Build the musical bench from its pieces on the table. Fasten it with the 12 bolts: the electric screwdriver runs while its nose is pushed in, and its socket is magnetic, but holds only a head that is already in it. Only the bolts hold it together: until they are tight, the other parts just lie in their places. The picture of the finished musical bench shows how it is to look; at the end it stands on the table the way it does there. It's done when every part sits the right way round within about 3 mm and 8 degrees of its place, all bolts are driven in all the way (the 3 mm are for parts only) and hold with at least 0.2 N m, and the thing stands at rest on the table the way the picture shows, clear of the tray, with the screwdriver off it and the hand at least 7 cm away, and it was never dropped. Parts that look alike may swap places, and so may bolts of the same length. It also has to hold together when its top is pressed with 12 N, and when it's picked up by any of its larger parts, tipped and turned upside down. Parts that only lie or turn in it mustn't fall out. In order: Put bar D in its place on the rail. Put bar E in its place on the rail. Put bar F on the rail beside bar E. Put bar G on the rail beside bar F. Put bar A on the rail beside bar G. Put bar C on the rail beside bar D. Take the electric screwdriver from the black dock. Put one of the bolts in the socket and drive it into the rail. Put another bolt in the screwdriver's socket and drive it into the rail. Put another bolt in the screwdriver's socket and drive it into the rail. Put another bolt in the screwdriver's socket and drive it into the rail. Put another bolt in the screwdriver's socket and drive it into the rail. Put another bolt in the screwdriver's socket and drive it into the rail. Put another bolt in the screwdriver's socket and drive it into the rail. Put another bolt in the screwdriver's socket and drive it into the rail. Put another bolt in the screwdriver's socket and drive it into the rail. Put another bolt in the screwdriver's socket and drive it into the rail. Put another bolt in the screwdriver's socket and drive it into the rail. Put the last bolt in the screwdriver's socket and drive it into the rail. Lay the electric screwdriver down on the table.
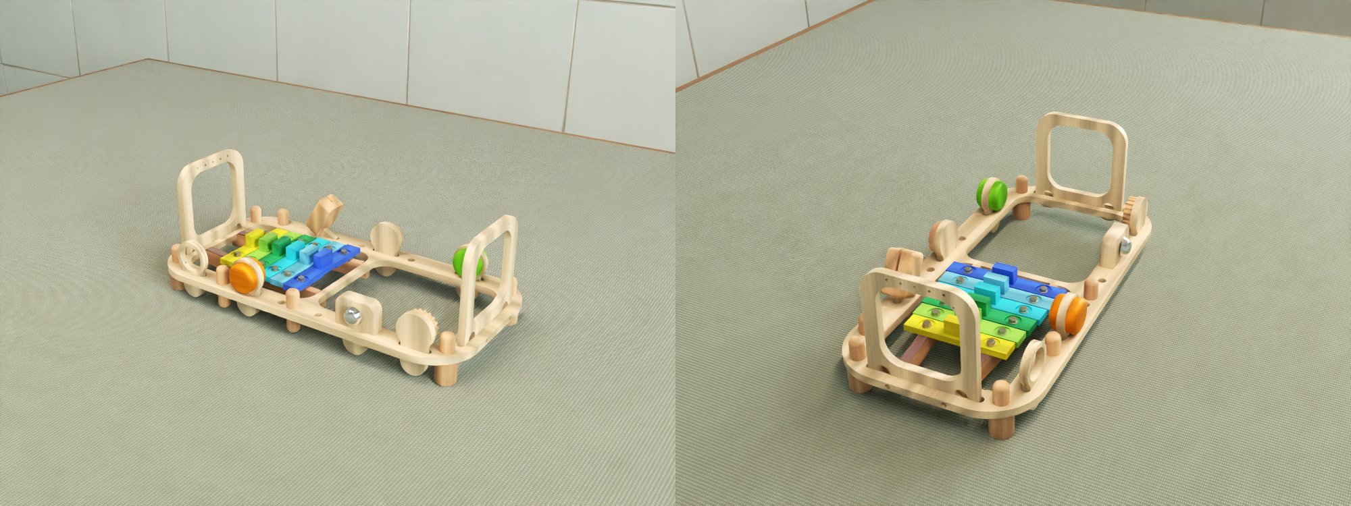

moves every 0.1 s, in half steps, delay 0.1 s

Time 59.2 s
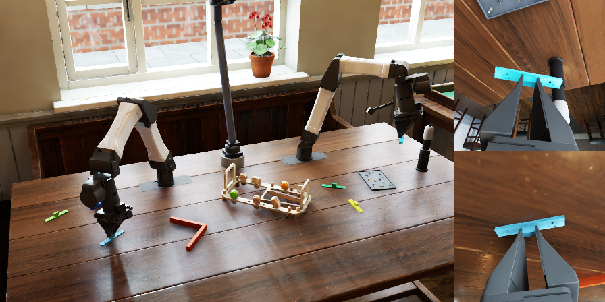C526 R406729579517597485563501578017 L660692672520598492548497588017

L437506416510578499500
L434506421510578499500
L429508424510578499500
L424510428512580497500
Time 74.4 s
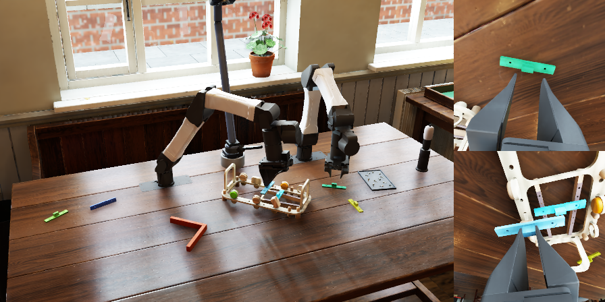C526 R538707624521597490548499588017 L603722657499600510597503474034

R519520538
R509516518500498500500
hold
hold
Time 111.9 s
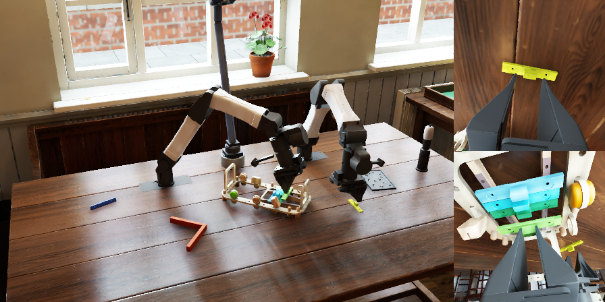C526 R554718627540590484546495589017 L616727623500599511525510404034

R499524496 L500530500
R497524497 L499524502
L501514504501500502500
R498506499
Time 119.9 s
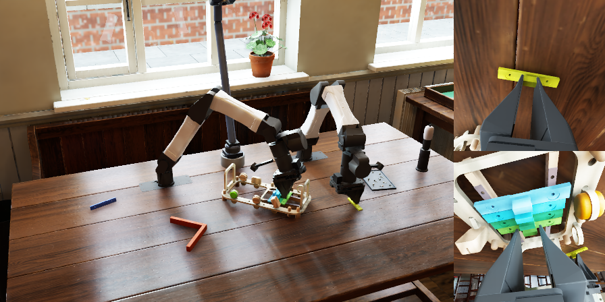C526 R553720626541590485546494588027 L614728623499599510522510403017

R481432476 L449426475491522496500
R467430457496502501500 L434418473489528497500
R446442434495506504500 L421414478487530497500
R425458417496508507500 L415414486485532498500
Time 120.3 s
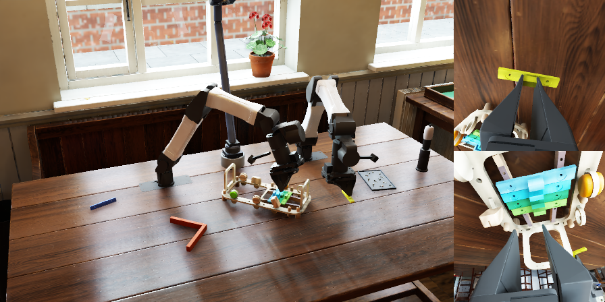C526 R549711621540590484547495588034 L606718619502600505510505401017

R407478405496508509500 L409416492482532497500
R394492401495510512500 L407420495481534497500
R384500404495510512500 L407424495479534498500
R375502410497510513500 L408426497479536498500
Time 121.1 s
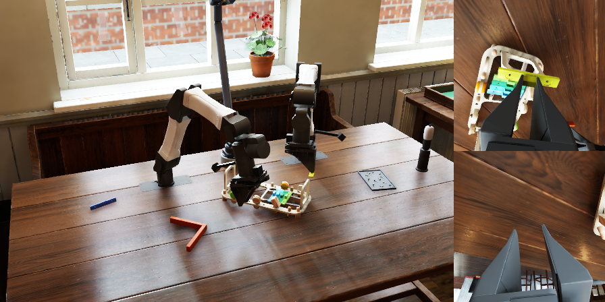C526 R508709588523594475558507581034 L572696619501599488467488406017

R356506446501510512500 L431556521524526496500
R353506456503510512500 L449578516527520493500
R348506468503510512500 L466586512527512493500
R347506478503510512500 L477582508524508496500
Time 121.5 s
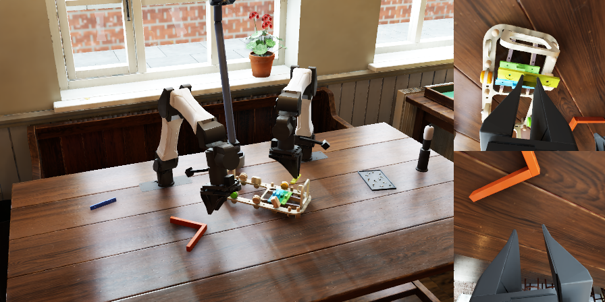C526 R483710579514596475562511578034 L562707621503600501456503410017

R350506490505510509500 L487570506516504498500
R352508498507510509500 L493558506510502497500
R351512508507510509500 L495542505506502498500
R352516520508510508500 L497530503
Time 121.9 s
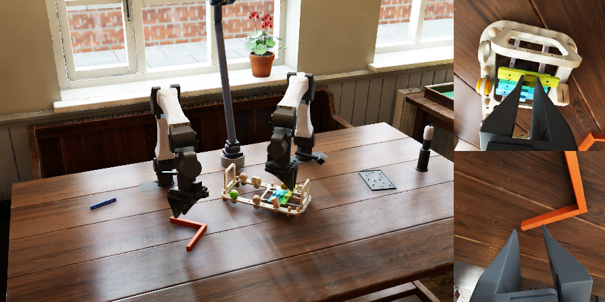C526 R457712577507597476566513574034 L561717622505600509454510412017

R354516536508510508500
R358514548508510506500
R358512558510510506500
R361510568509512504500
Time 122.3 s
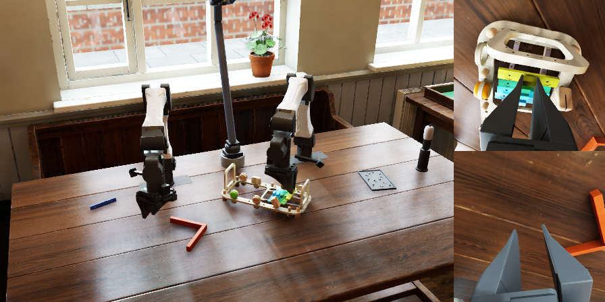C526 R431715584501598481570513570034 L561718622505599509454510412017

R368512576509512504500
R375514589511512501500
R382516599511510501500
R391514607510512499500
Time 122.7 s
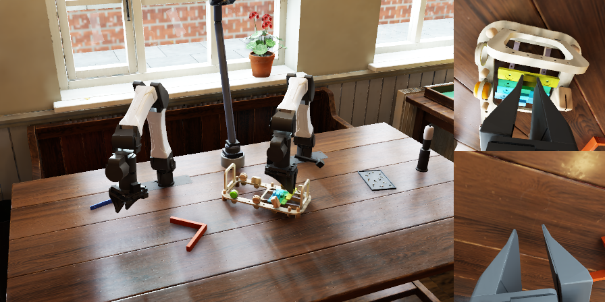C526 R410717595498599486574511566034 L561718622505599509454510412017

R404514616510512497500
R415514621510512497500
R428516624509512495500
R443518616509510495500
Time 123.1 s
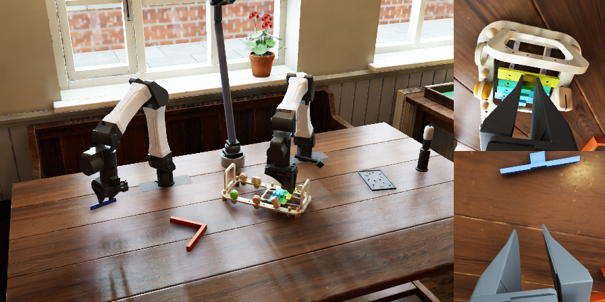C526 R392719617497600493579507560034 L561718622505599509454510412017

R459522599507508496500
R475524575505506496500
R487526549503504497500
R493522527501502498500
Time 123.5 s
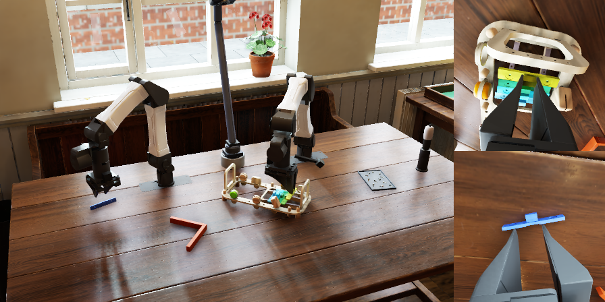C526 R386723631499600497582503557034 L561718622505599509454510412017

hold
hold
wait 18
R501506502 L497508503
R501512502502500499500 L496512501
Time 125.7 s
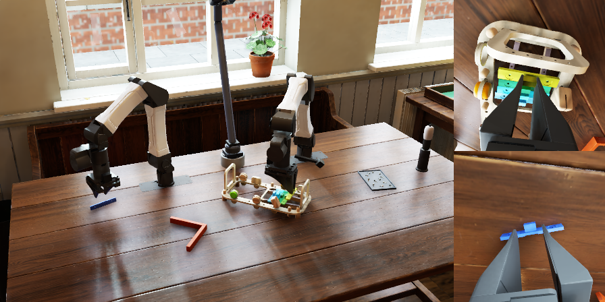C526 R385725633499600497582502557034 L561718622505599509454510412017

R501520502 L498518501
R501526502 L498522501
R503524497502498499500 L495526504502500501500
R505520495 L497526503
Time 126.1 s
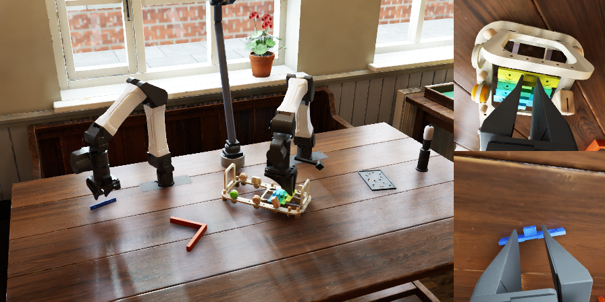C526 R385728633499600498582502557034 L561721622505599509455510412017

R507514488501500502500 L497524503
R508508483 L497520505500500500500
R509504481 L497516503
R512502482500500500500 L501512502
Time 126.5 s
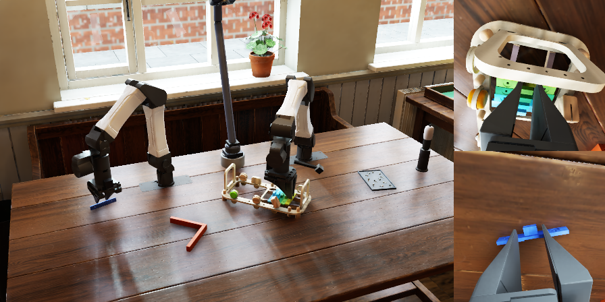C526 R387730630499600498582502557034 L561724623505599509455510412017

R511498480
R511498480
R508500483
R506500486500500500500
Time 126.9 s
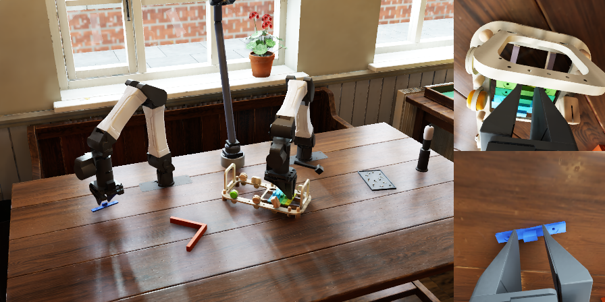C526 R389730628499600498582502558034 L561724623505599509455510412017

hold
hold
hold
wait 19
R499500498500500500482 L499508502500500500510
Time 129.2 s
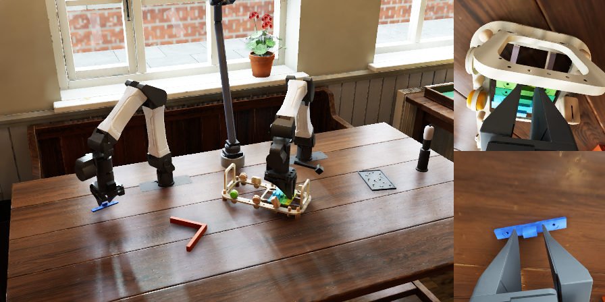C526 R390730627499600498582502558034 L561724623505599509455510412017

hold
hold
R499500496500500500497
hold
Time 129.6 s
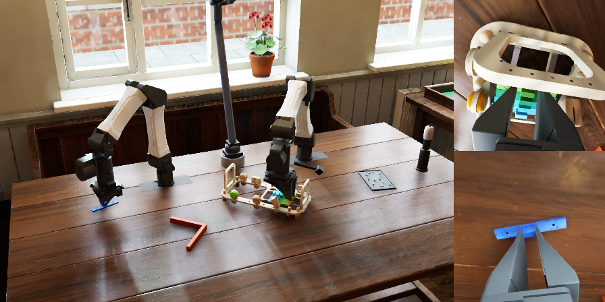C526 R390730627499600498582502558017 L561725623505599510454511412027

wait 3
L498498499
L498492499
L499480498
L501462496499498502500
L501440496495496504540
L509418493489490505540
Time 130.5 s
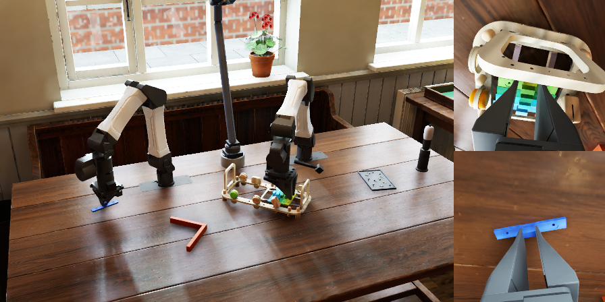C526 R390730627499600498582502558017 L561722623504599510455511411027

L519404493484480509539
L532404495480468512500
L546416500481456514500
L559436504487444514500
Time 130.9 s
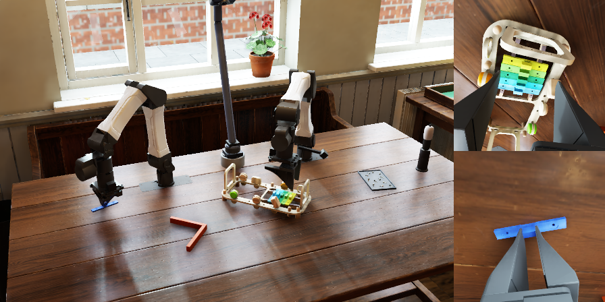C526 R390730627499600498582502558017 L564707622499600501467500406075

L568458506494436516500
L570484505503430518500
L570500505507426519500
L571502507508424521500
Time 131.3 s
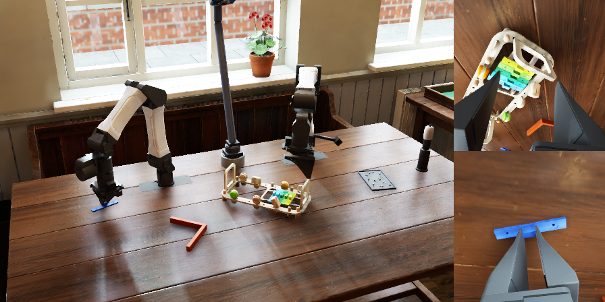C526 R390730627499600498582502558017 L575701623490599496505497400075

L571502509508424521500
L572502511508424521500
L570500512510426520500
L568496512510426522500
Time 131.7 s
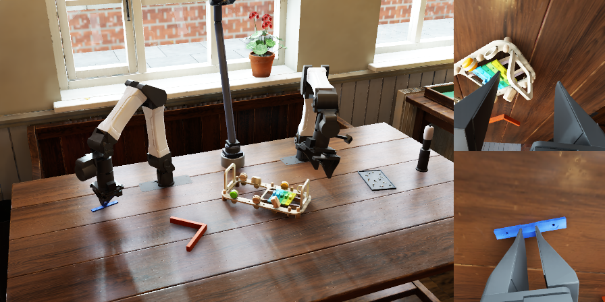C526 R390730627499600498582502558017 L588701624480598494549505413075

L568494512508424523500
L566494513508424523500
L564494513511424524500
L561494512509426525500
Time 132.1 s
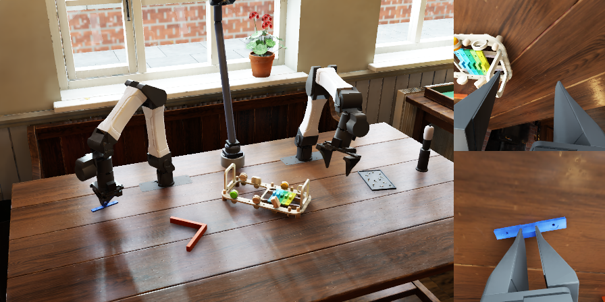C526 R390730627499600498582502558017 L599700627472595488581517444075

L560494514509426526500
L558492515509426526500
L560490514510426528500
L560488514510426528500
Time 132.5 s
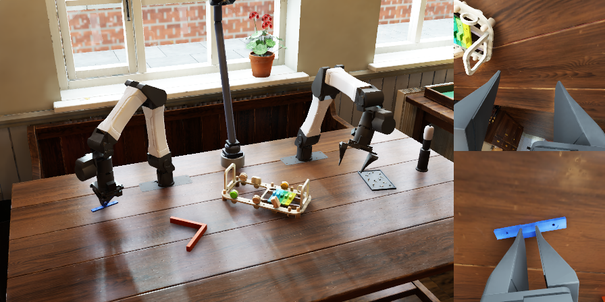C526 R390730627499600498582502558017 L609699629465591478593532485075

L564484513509426531500
L567480517509428531500
L569476518507428531500
L569472518507428531500
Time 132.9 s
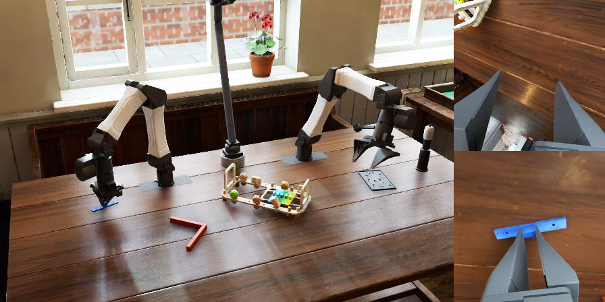C526 R390730627499600498582502558017 L620696631462586466584548527075

L561476518504436530500
L539486512503460520500
hold
L507500502502494506500
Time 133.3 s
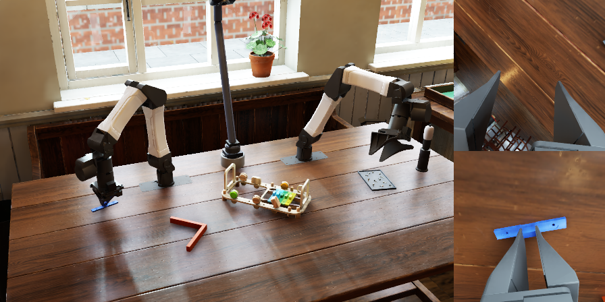C526 R390730627499600498582502558017 L629692634463582455563557552075

hold
hold
L516494506500484508500
L540486516501462520500
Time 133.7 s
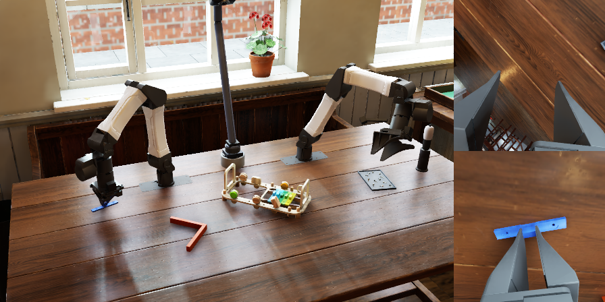C526 R390730627499600498582502558017 L630692634463581455562558553075

L563480526502442531500
L573474532502432537500
L578474534501430539500
L580476540499432542500
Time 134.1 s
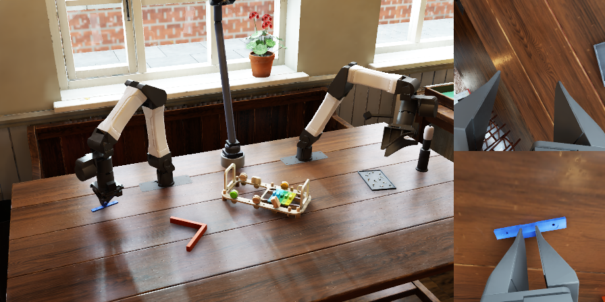C526 R390730627499600498582502558017 L639688639467575443530565570075

L585476545500432544500
L588478548498432546500
L590472554496434547500
L587464561492434546500
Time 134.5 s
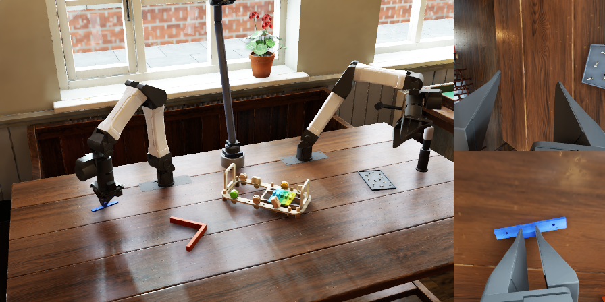C526 R390730627499600498582502558017 L654683646476567430484568571075

L587464567490434546500
L585464574488434547500
L584470578486438547500
L584480585484440548500
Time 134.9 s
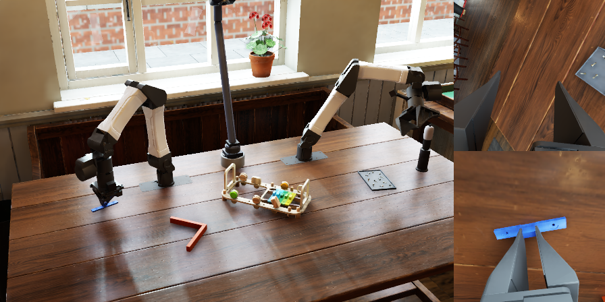C526 R390730627499600498582502558017 L668675658490558419442563552075

L583490589485442550500
L581500592485444552500
L575516591488448555500
L563520592489452557500
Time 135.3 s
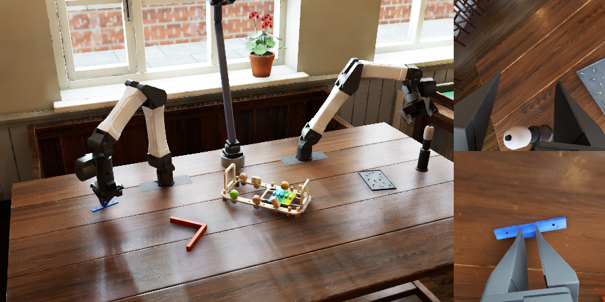C526 R390730627499600498582502558017 L682675673504550413412543521075

L552526591490456553500
L545540587493460548500
L538560577493464541500
L529582567492470540500
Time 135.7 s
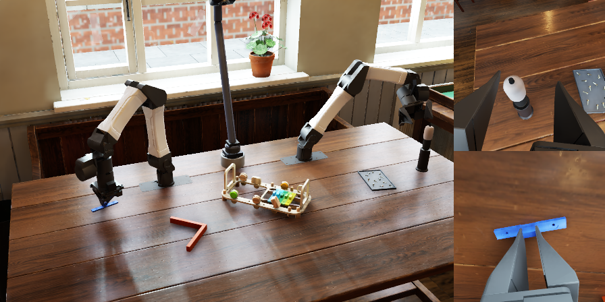C526 R390730627499600498582502558017 L690682688511547412401513495075

L518598549494476537500
L512596530496482530500
L507572510497488519500
L505542495498494509500
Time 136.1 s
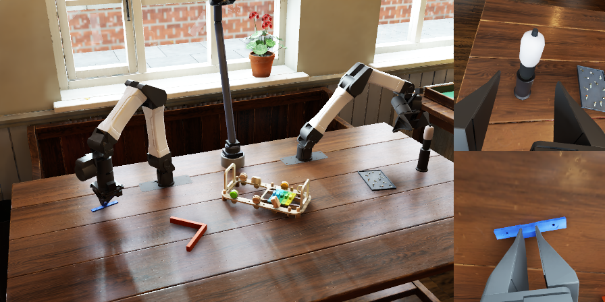C526 R390730627499600498582502558017 L693696696514546413402494482075

L504520493
hold
L498504494
hold
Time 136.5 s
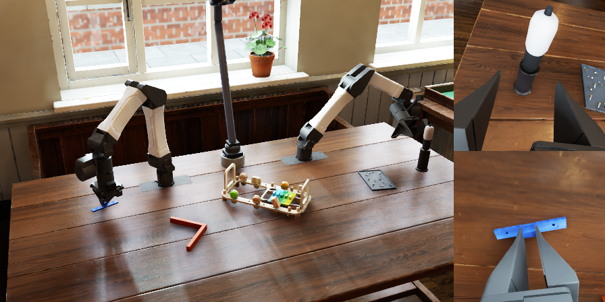C526 R390730627499600498582502558017 L694700695514547413402492479075

hold
hold
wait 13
R499494496 L500498494
R501486496 L499500490502502499500
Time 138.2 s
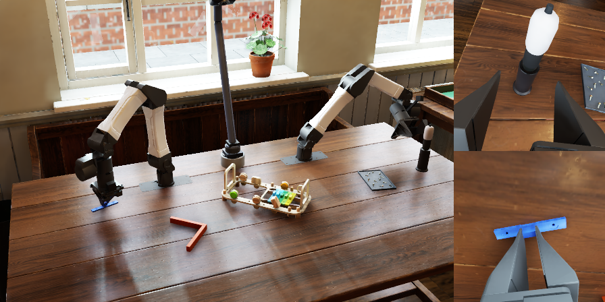C526 R390730626499600498582502558017 L694701695514547413403491479075

R510478483500498500500 L501502481
R522472467 L503508472
R538464442498494499500 L505512465501500498500
R552456419498492499500 L504514462
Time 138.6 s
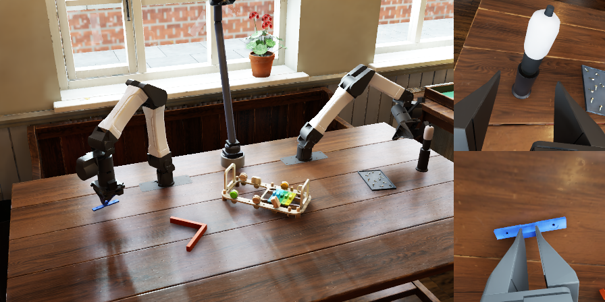C526 R393725622500600498581501559017 L695703691513548413402492480075

R570458400498490499500 L504512462501500498500
R586466391499488498500 L505510465
R603472393499488498500 L506512469
R615474399499488498500 L508510475
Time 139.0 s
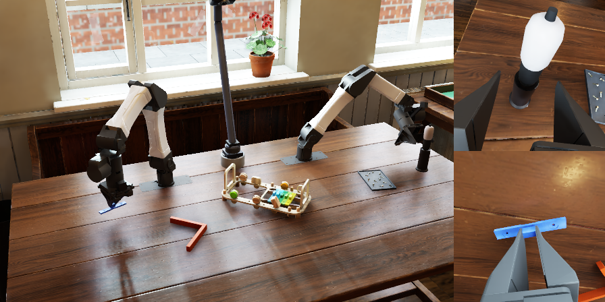C526 R404720606501600496577502563017 L695706686514548413402492480075

R626474409499488498500 L505506480
R631474420499488498500 L503504487
R640478436501488498500 L500504492500500500500
R645484454501488498500 L498498494500500500460
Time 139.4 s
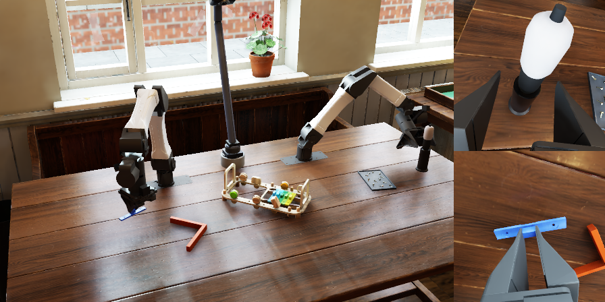C526 R429715589502600495572502569017 L696708683514548413402492480075

R652488470501488498500 L499498496502500499460
R657486481501488498500 L499498498502500499460
R659482491499488498500 L500500500500498500460
R656482500499488498500 L499498498500500500471
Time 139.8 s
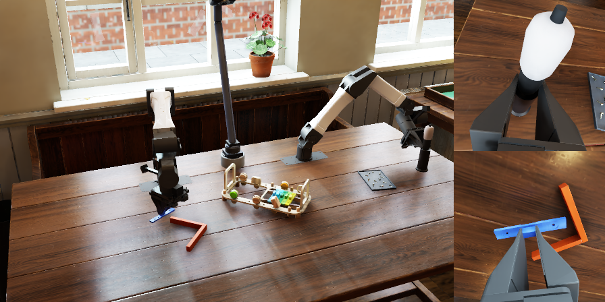C526 R452713585504600496568500574017 L696708682514548414402492480029

R654484515501488498500 L499498496500500500500
R654488526501490498500
R651490537501490498500
R648490546501490498500
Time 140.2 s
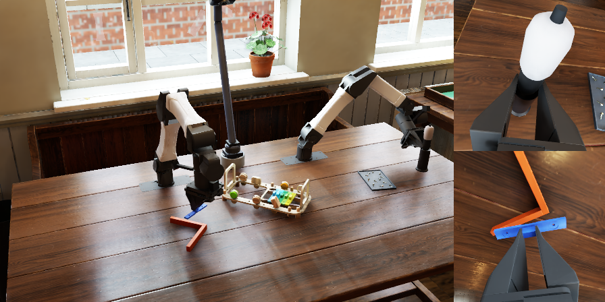C526 R479710587506600496563499578017 L696708682514548414402492480029

R642490554504488499500
R637492561504488499500
R634494573504490499500
R629496584502490499500
